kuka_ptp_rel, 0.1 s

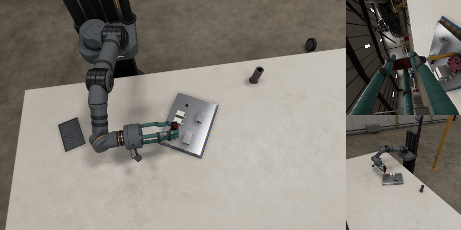R joints -46 56 69 61 42 121 69, 642 322 165, 0 100 0, 50 0 -87, 45. Torso joints 595. Base. Camera 935 288 1002, -40 4 -92, 14 99 -2

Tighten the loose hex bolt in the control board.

PTP_REL {A1 0.09, A2 -0.12, A3 -0.20, A4 -0.07, A5 0.06, A6 0.02, A7 0.27}
GRIP(30.0)
